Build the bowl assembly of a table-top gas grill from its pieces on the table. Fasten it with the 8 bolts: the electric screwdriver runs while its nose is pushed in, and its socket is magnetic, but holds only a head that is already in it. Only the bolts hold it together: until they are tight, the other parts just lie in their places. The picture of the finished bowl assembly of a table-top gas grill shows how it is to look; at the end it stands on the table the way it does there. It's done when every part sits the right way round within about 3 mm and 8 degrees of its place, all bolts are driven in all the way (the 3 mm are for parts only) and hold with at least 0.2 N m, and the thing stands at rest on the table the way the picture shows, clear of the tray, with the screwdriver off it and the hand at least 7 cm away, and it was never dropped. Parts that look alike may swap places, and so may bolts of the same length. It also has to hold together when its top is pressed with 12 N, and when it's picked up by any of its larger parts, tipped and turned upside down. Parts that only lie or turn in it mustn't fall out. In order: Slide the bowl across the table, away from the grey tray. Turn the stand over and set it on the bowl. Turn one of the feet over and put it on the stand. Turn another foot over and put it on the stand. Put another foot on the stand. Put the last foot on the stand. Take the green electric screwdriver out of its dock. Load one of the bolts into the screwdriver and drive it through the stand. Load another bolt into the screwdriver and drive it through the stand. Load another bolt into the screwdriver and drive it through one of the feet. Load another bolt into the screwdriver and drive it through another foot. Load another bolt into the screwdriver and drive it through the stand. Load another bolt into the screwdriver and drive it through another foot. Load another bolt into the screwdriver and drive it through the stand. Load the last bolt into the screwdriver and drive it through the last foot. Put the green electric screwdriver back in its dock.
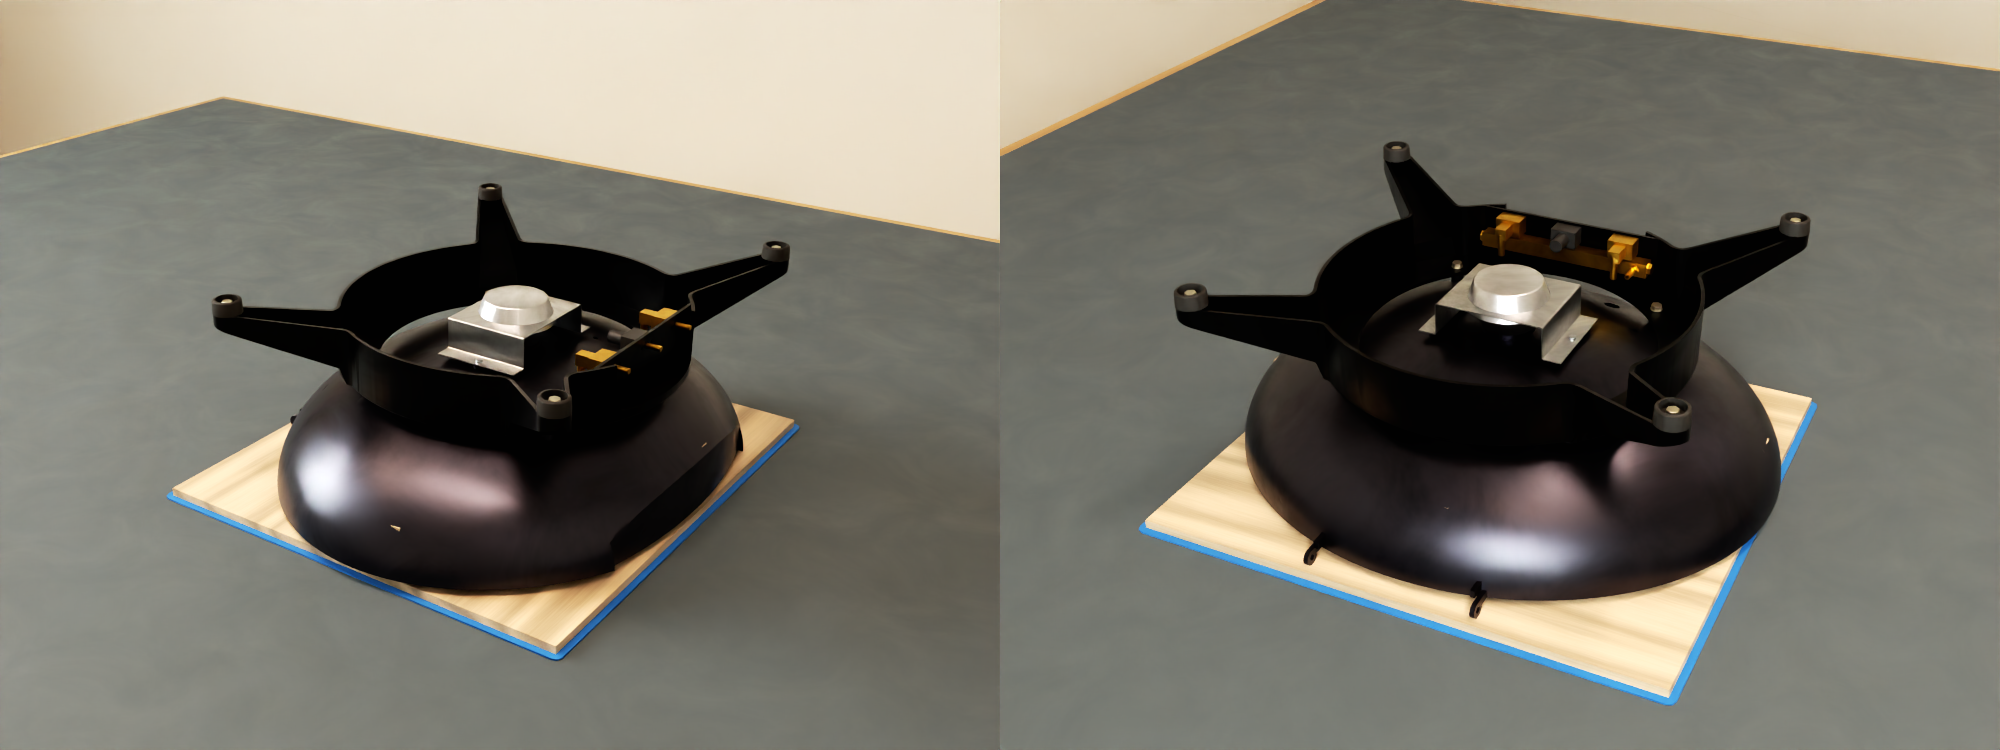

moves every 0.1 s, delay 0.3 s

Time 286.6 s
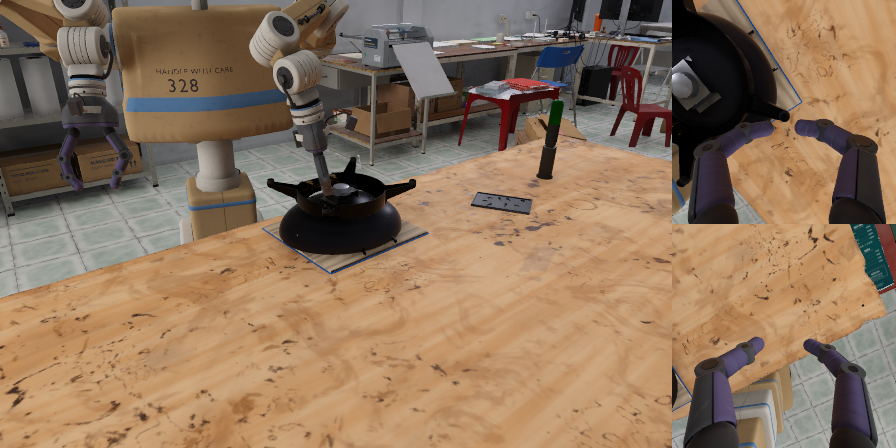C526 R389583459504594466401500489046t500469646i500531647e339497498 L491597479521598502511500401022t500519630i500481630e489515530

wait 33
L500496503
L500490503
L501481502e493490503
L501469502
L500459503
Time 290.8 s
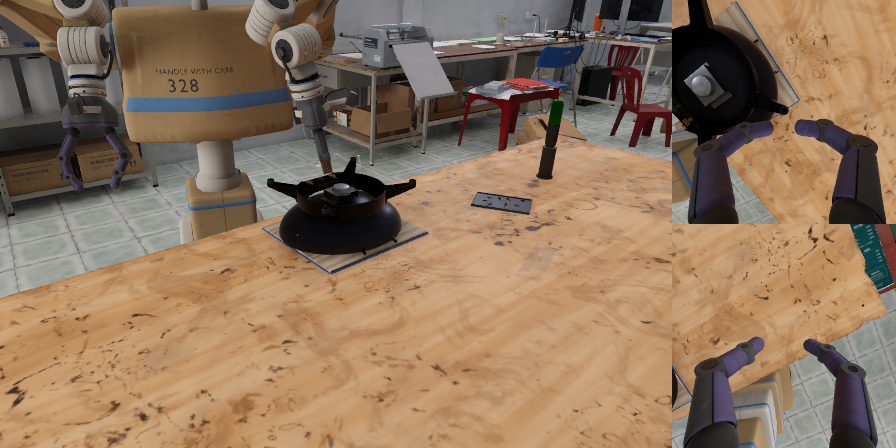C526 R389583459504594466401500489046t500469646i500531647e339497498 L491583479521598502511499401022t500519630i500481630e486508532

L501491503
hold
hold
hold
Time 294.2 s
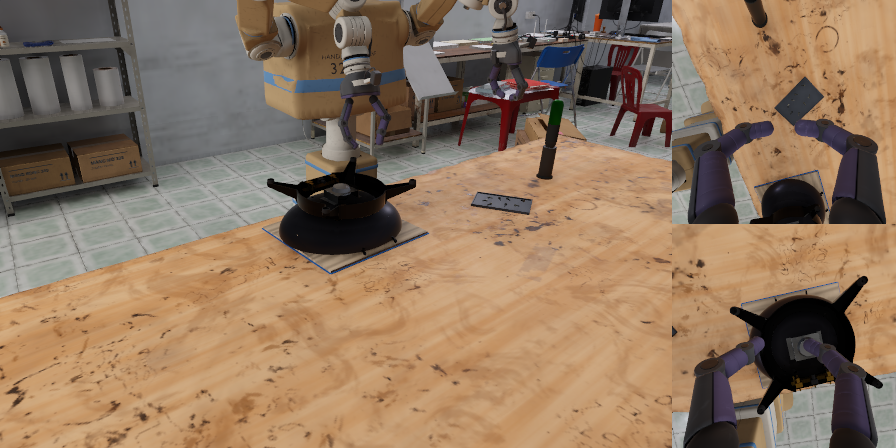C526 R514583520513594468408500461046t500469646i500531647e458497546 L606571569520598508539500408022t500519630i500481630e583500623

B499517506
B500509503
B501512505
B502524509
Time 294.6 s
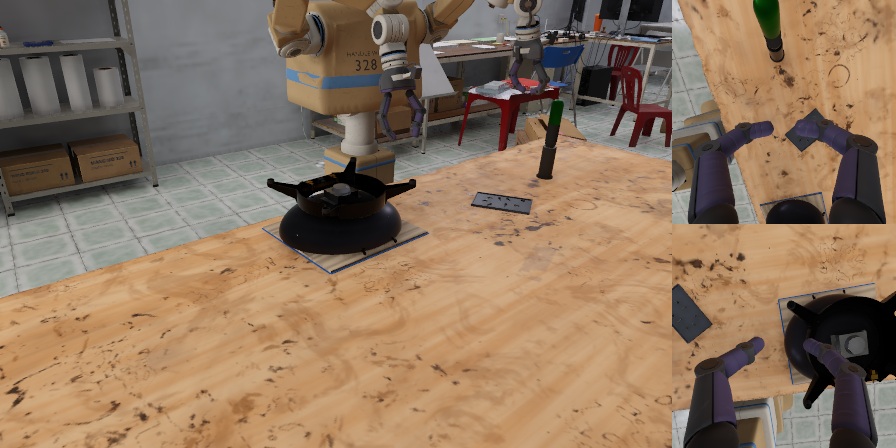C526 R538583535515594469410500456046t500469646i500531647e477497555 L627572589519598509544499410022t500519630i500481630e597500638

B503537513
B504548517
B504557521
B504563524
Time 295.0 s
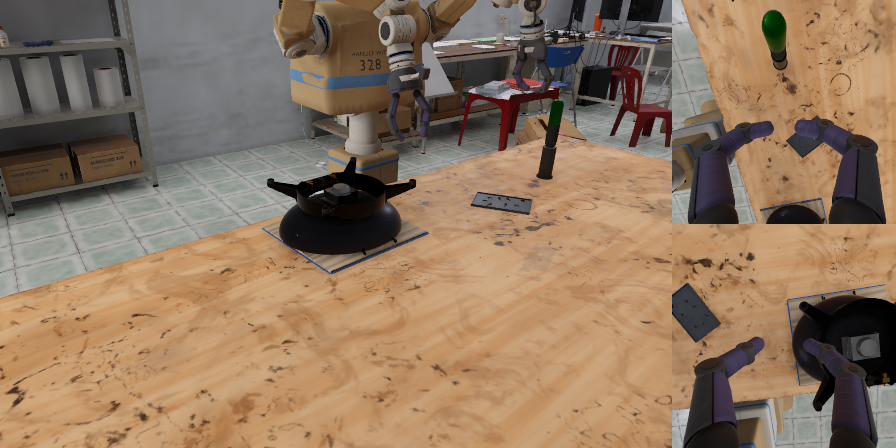C526 R543584537516594470411501455046t500469646i500531647e484497558 L632571593520598510545500411022t500519630i500481630e603500643

B505567526
B505567526
B505566525
B504559522
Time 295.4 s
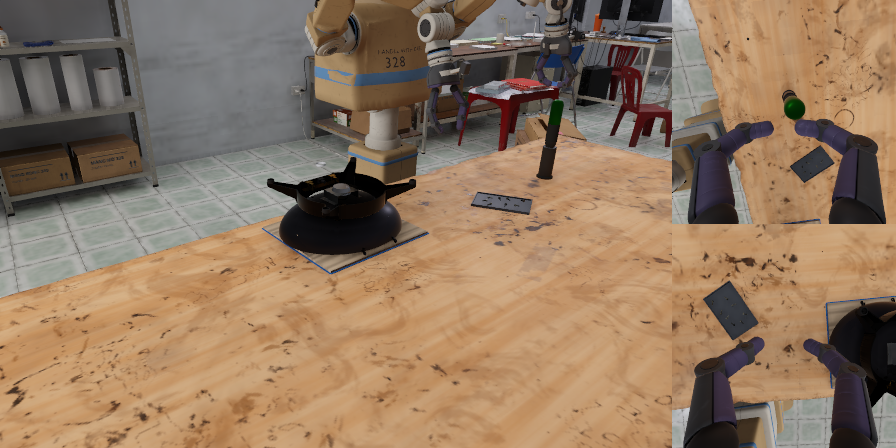C526 R571583552517594470414500450046t500469646i500531647e509497569 L656572613519598511550500414022t500519630i500481630e623500660

B504552519
B503541515
B502529511
B501515506
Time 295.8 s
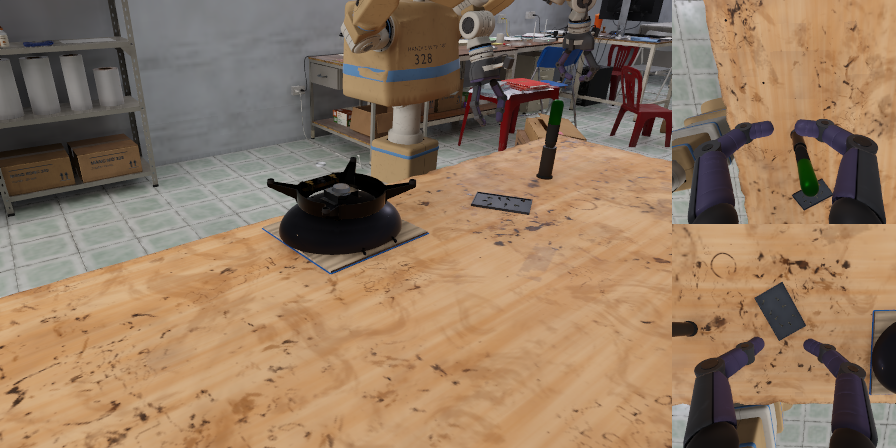C526 R601583571519594471417500444046t500469646i500531647e538497582 L681572637518598512556500417022t500519630i500481630e645500681

hold
hold
hold
hold
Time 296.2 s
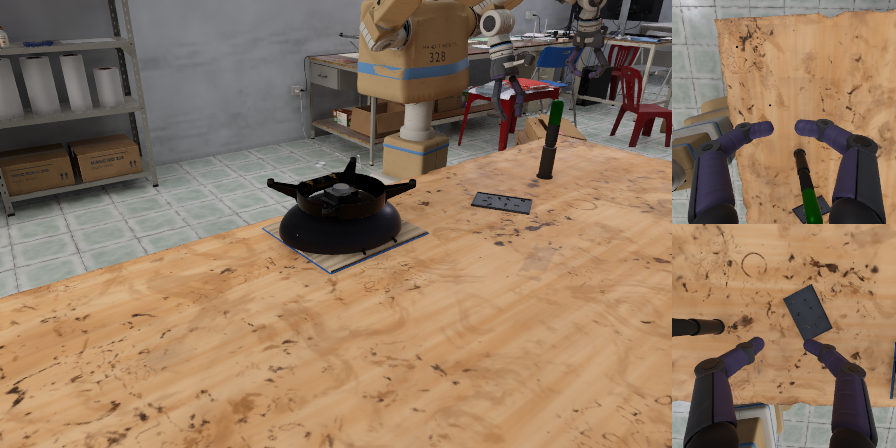C526 R614583580520594472419500441046t500469646i500531647e551497589 L693572650517598512559500419022t500519630i500481630e655500692

hold
hold
hold
hold
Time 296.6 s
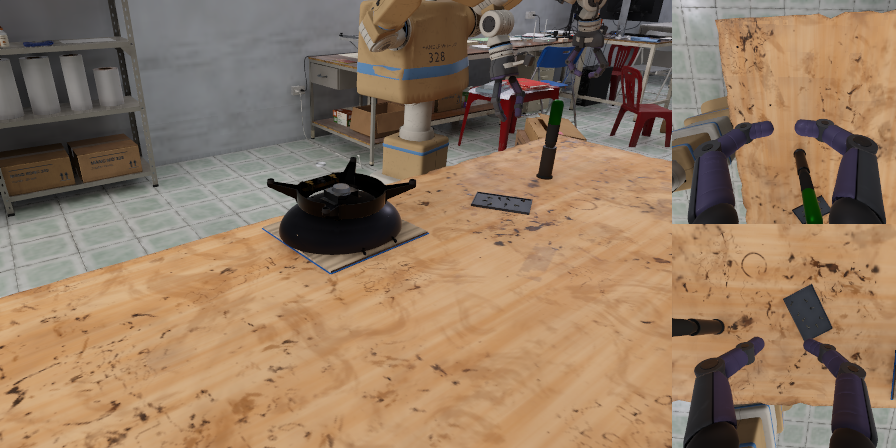C526 R614583580520594472419500441046t500469646i500531647e551497590 L692571649518598512559500419022t500519630i500481630e655500692

hold
hold
hold
hold
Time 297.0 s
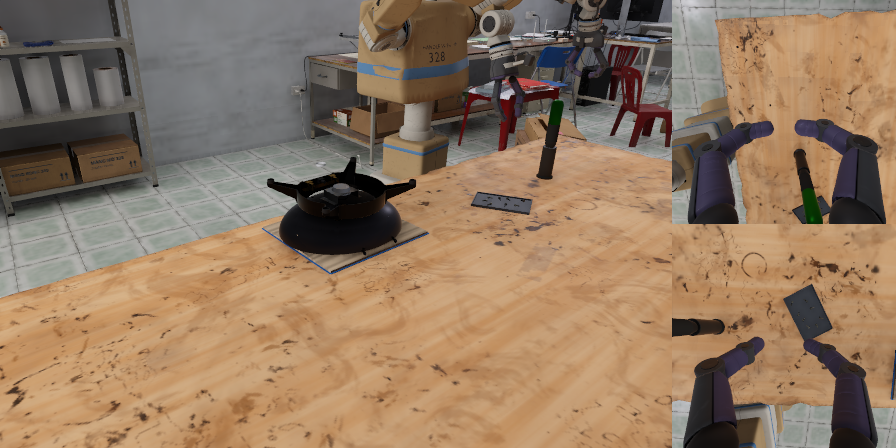C526 R614583580520594472419500441046t500469646i500531647e551497590 L693572649518598512559500419022t500519630i500481630e655500692

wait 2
R500498502
R502496503502503500500
R506492504504507500500t500499501i500501500
R511489506507512500500
R515488508510517500500t500496500i500504500
R518489509512521500500
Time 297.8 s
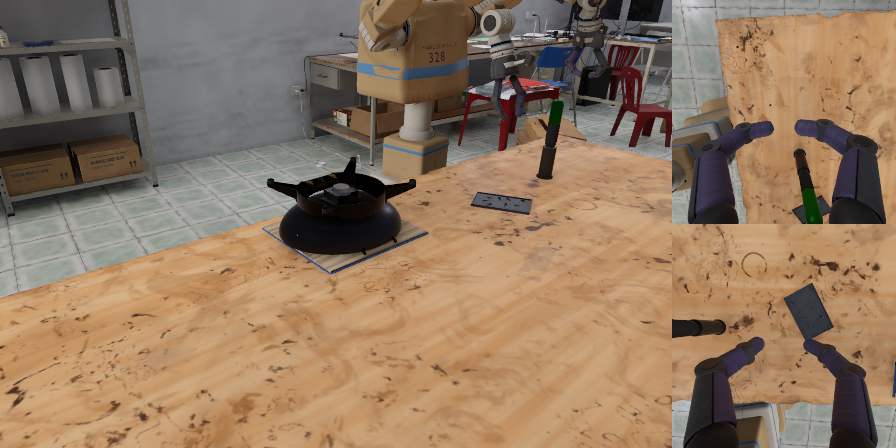C526 R615583580520594473418501443046t500469646i500531647e551497590 L692572649518598512559500419022t500519630i500481630e655500692

R520491509514524500500t500496500i500505500
R521495510515525500500
R521499510515525499500t500498500
R520503510514525499500
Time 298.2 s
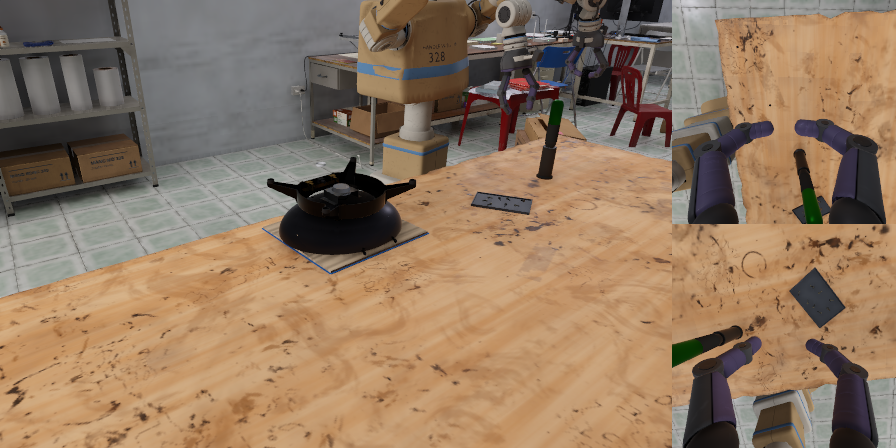C526 R621579583514598483406508466053t500465646i500534647e557497592 L693572649518598512559500419022t500519630i500481630e655500692

R520506509514524499500
R520509509514524500500
R520512509514525500500e520517507
R521517510515525499500
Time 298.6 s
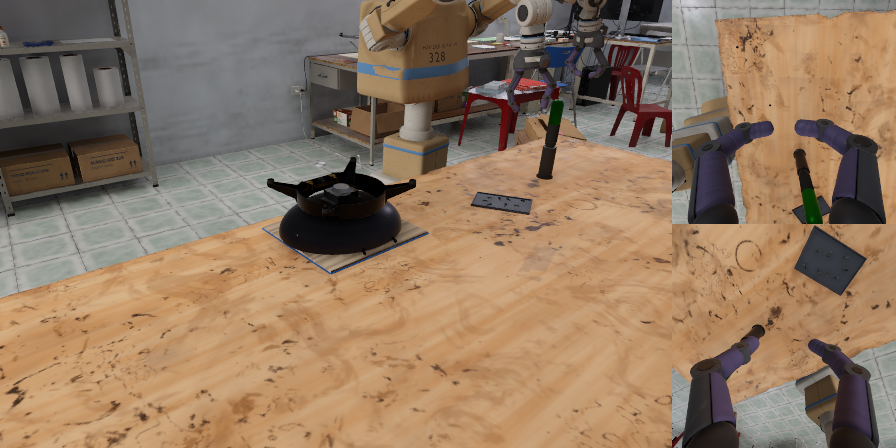C526 R628579586512599498401512499058t500463646i500537647e566502595 L693572649518598512559500419022t500519630i500481630e655500692

R520520510514524499500
R518522509513523499500
R515522508511520499500
R510516506508514499500
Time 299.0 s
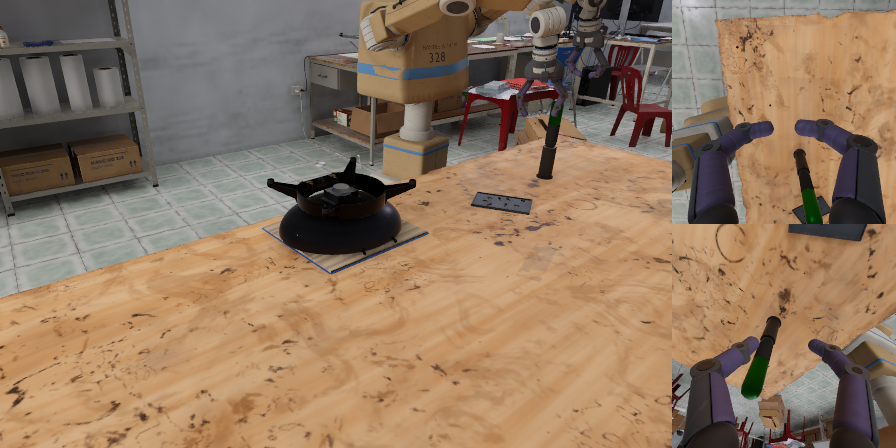C526 R638585591515598516408507540058t500462646i500537647e574509597 L693572649518598512559500419022t500519630i500481630e655500692

R505510504505508499500
R502504503
hold
R499498502500501500500
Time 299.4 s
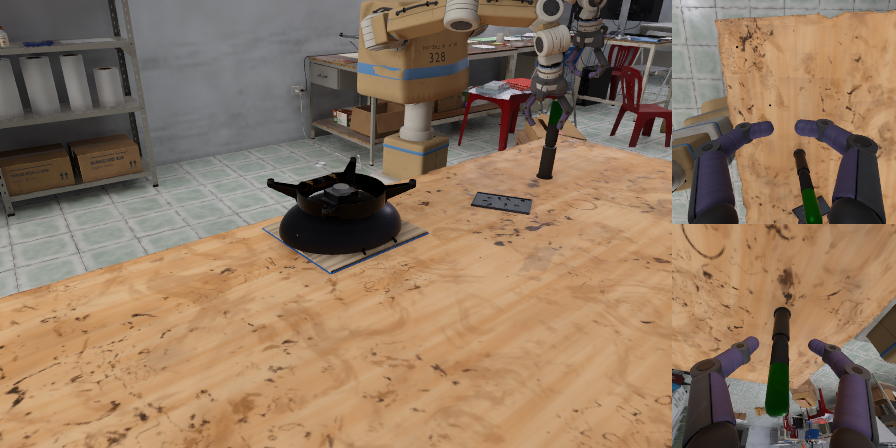C526 R645593593520595525421500561058t500462646i500537647e578518596 L693572649518598512559500419022t500519630i500481630e655500692

hold
R498499502500500500500
hold
hold
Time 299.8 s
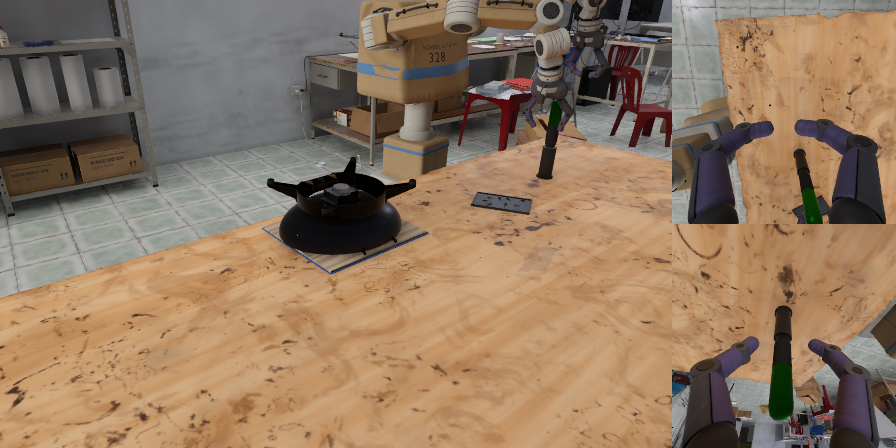C526 R645594593521594526423500563058t500462646i500537647e578520596 L693572649518598512559500419022t500519630i500481630e655500692

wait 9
R501501505
R504505508
R508510513
R512514518
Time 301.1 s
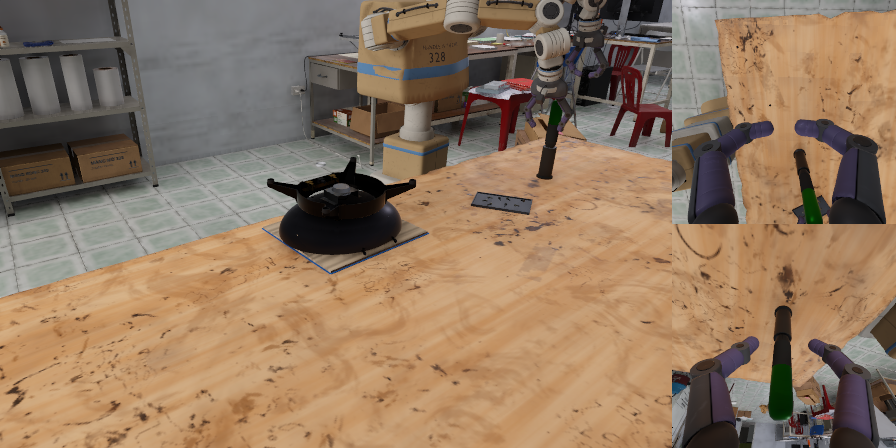C526 R645594593521594526422500563058t500462646i500537647e578520596 L693572649518598512559500419022t500519630i500481630e655500692

R515516520500500499500
R515516519t500502500i500498500
R512513516t500504499i500494499
R509511515t500511498i500483497
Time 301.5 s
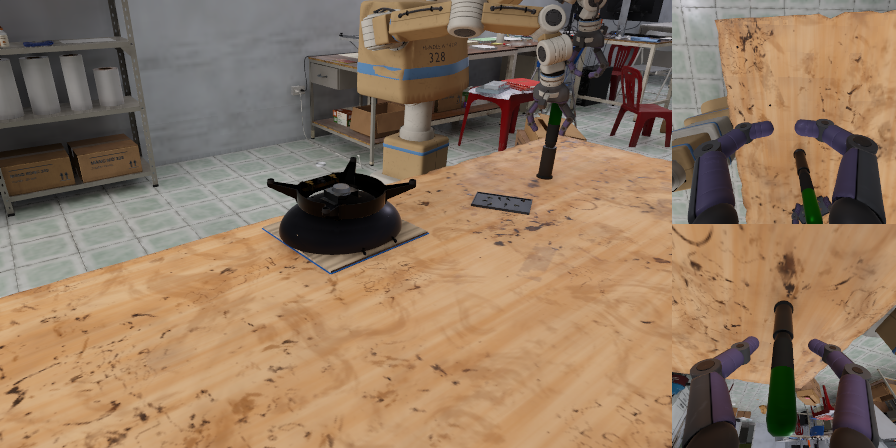C526 R650599599521594527422499563058t500462646i500537647e581523598 L693572649518598512559500419022t500519630i500481630e655500692

R506508512t500519496i500473493
R503504508t500500501i500502501
Ri500510502
Rt500491502i500514503
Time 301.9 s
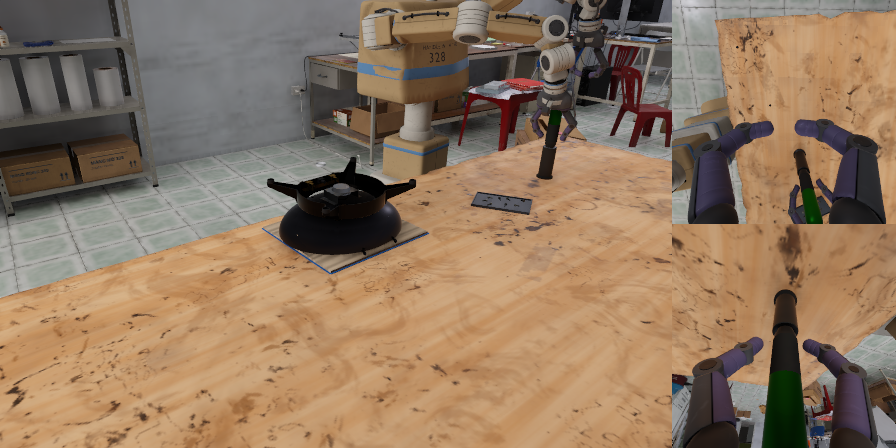C526 R655605605521594527422500563039t500471645i500526645e587527603 L693572649518598512559500419022t500519630i500481630e655500692

Ri500506501
Rt500499500i500501500
hold
hold
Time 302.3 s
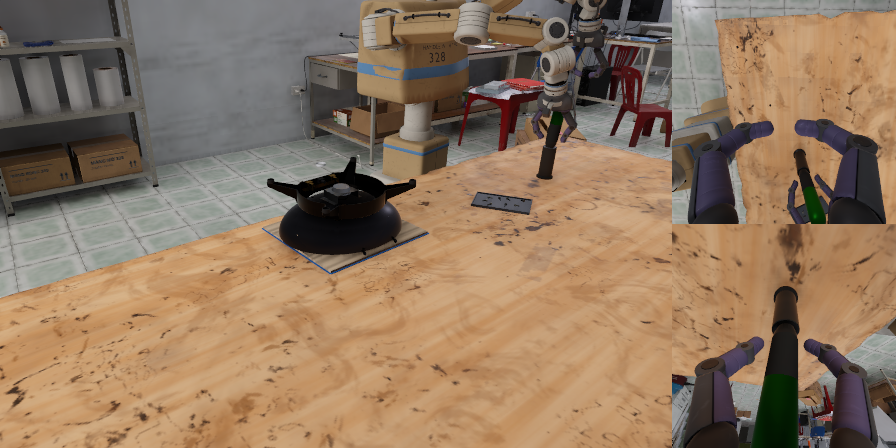C526 R656606606521594527422500563049t500468646i500533647e588528604 L693572649517598512559500419022t500519630i500481630e655500692

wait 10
R498500502500500501500
R498500503500500502500
R498500504500500503500
R499500504500500504500
R500500504500500504500
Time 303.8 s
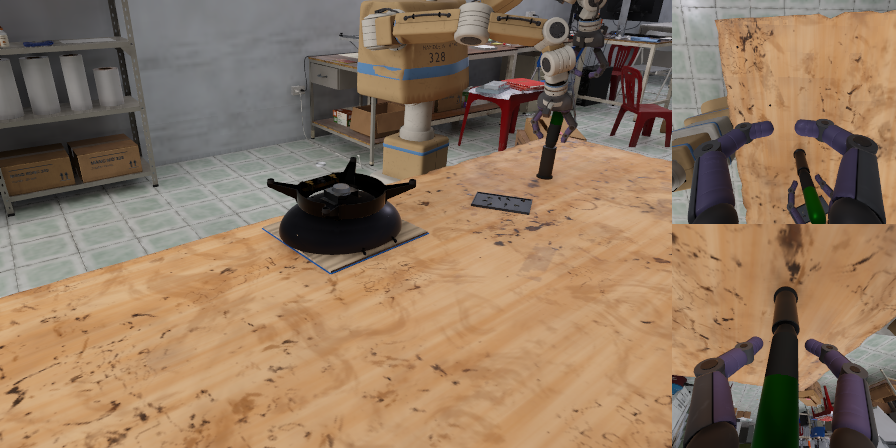C526 R656606606521594527422499563049t500467646i500533646e588529605 L693572649518598512559500419022t500519630i500481630e655500692

R500499504500500504500
R499498504
hold
hold
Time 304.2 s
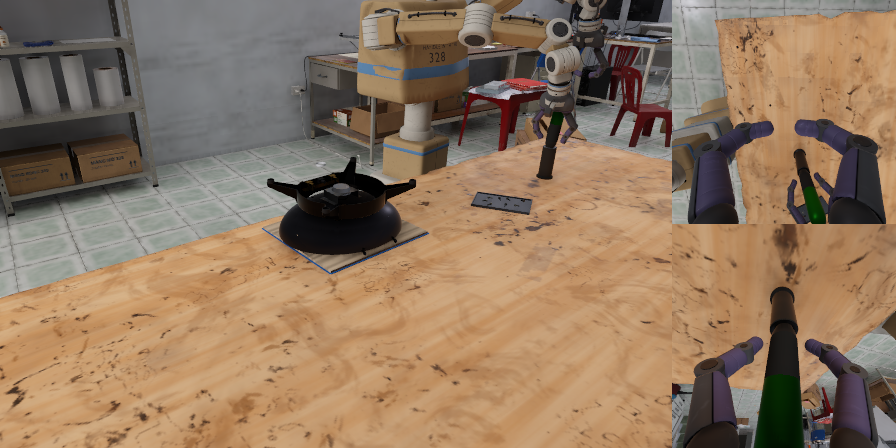C526 R656607607515595527422495563049t500467646i500533646e593530612 L693572649517598512559500419022t500519630i500481630e655500692

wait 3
Rt500505500i500495500
hold
Rt500505500i500495500
Rt500505500i500495500
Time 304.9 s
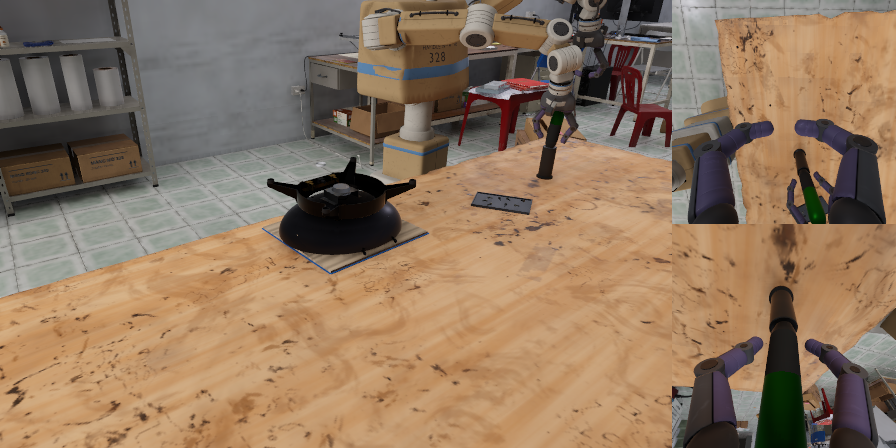C526 R657607607514595527423494563049t500467646i500533646e594531615 L693572649517598512559500419022t500519630i500481630e655500692

Rt500505500i500495500
Rt500505500i500495500
Rt500501500i500495500
Rt500499500i500499500
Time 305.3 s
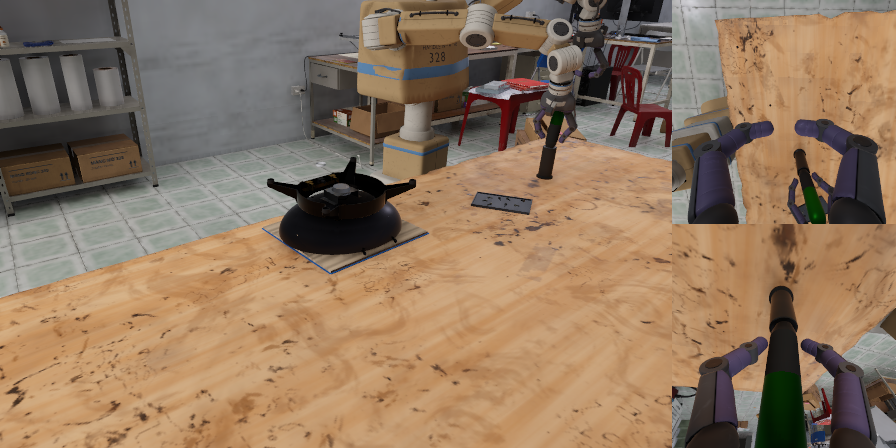C526 R657607607514595527422494563037t500473646i500527646e594531615 L693572649517598512559500419022t500519630i500481630e655500692

Rt500510497i500487496
Rt500522492i500473489
Rt500530487i500462480
Rt500528487
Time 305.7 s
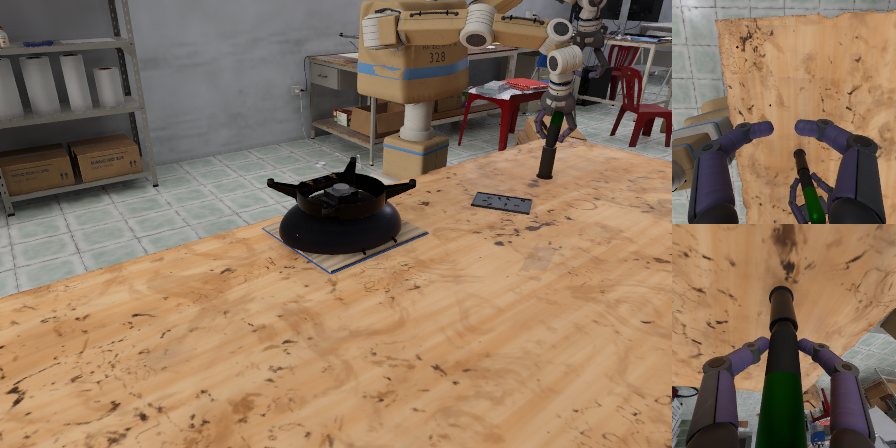C526 R657607607514595527422494563030t500476646i500522646e594531615 L693572649517598512559500419022t500519630i500481630e655500692

Rt500529487i500462480
Rt500528487
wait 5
R496496501
R497492501
R497485501e499491500
R498479501i500461479
